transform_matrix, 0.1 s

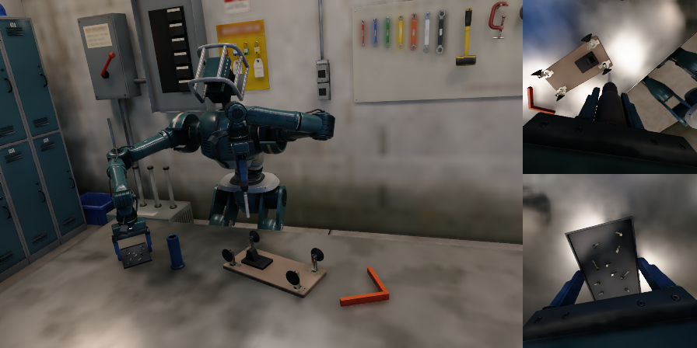R 551 -176 13, 0 -1 -100, 72 -69 1, 96. L 431 232 280, 0 0 -100, -86 -51 0, 36. Base. Camera 1489 745 677, -87 -37 -32, -36 93 -10
right matrix: 0.693 0.721 -0.001 0.551 0.721 -0.693 -0.009 -0.176 -0.007 0.006 -1.000 0.013; gripper: 0.096
left matrix: 0.510 -0.860 0.003 0.431 -0.860 -0.510 0.000 0.232 0.001 -0.003 -1.000 0.280; gripper: 0.036
base: 0.000 0.000 0.000

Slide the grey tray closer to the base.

right matrix: 0.692 0.722 -0.002 0.547 0.722 -0.692 -0.004 -0.169 -0.004 0.001 -1.000 0.016; gripper: 0.090
left matrix: 0.510 -0.860 0.004 0.430 -0.860 -0.510 0.000 0.232 0.002 -0.004 -1.000 0.281; gripper: 0.000
